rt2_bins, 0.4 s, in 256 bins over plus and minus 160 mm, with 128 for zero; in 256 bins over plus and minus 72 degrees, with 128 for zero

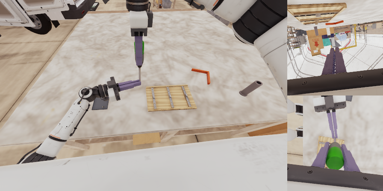R 505 -25 297, 0 2 -100, 100 -2 0, 37. L 502 -17 150, 27 -96 -8, 96 27 0, 3. Base. Camera 141 -8 547, 56 -6 -82, -11 -99 0

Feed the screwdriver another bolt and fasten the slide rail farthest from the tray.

0 128 128 132 128 128 128 201 128 128 127 129 128 128 244 128 128 128
